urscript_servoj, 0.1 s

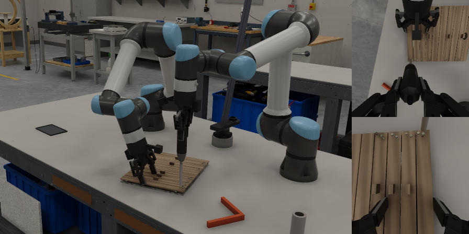R joints 25 35 95 128 69 -84, 545 45 30, -17 30 -94, 94 32 -6, 85. L joints 12 3 103 107 90 -60, 522 187 235, 1 0 -100, -95 -32 -1, 35. Camera 1555 1042 698, -72 -62 -29, -66 75 3
servoj([0.4317, 0.6091, 1.6650, 2.2419, 1.2091, -1.4620]) # right
rq_move(0) # right
servoj([0.2040, 0.0568, 1.8038, 1.8613, 1.5659, -1.0411]) # left
rq_move(151) # left

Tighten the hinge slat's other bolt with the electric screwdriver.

servoj([0.4322, 0.6109, 1.6734, 2.2593, 1.2090, -1.4617]) # right
servoj([0.2032, 0.0593, 1.8039, 1.8656, 1.5647, -1.0418]) # left
rq_move(181) # left
